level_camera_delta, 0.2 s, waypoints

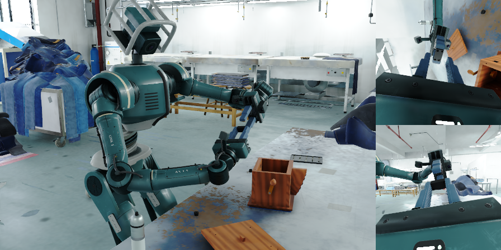R 175 340 1291, 43 -41 80, 83 -17 -53, 31. L 193 323 1324, -43 42 -80, 35 89 28, 35. Base. Camera 623, 0 24 97, 100 2 0

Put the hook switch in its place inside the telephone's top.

R499507495490498504495 L513488528505498498500
